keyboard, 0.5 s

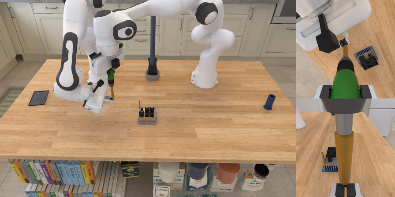R -194 740 955, 97 24 -3, -3 0 -100, 3. L -183 576 955, 0 100 0, 52 0 85, 35. Camera 894, 0 61 79, 100 0 0

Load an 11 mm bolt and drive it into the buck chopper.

R> x3 L> d1 f2 q15 x35
